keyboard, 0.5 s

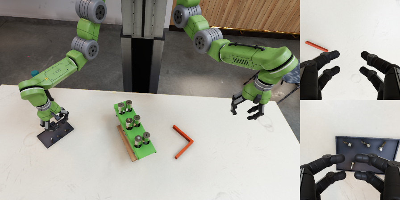R -401 789 511, 10 99 4, -59 9 -80, 16, tips 18 -16 131, 18 16 131, -18 15 130, -18 -16 130. L 424 572 463, 0 100 0, 93 0 -37, 42, tips 18 29 147, 18 -29 147, -18 -29 146, -18 29 147. Base. Camera 1591, 5 75 66, 100 -7 0

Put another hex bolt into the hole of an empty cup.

R> a4 f20 w1 e2 x1 L> x1
